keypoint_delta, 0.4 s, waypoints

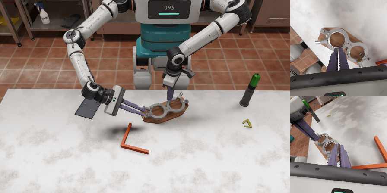R -11 892 706, 85 53 -3, -32 47 -82, 8. L 128 902 811, -1 100 0, -42 0 -91, 6. Base. Camera 984, 0 74 67, 100 0 0

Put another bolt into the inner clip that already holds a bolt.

R459499517492517485471536506 L501509506501501506499501497 B500500500
